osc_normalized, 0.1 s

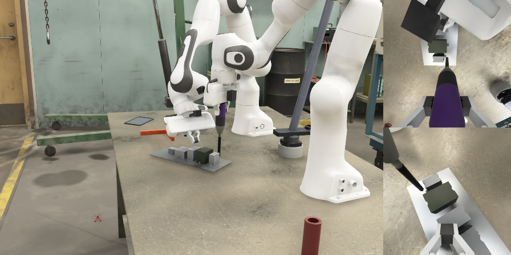R 401 -24 841, -15 69 -71, 98 19 -2, 0. L 321 49 974, 1 -1 -100, -75 -66 0, 37. Camera 793 1524 1346, -23 -93 -27, -97 23 1

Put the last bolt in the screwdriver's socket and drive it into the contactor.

[0.000, 0.000, 0.000, 0.000, 0.000, 0.000, 1.00, 0.008, 0.002, -0.005, 0.000, 0.000, 0.000, 1.00]
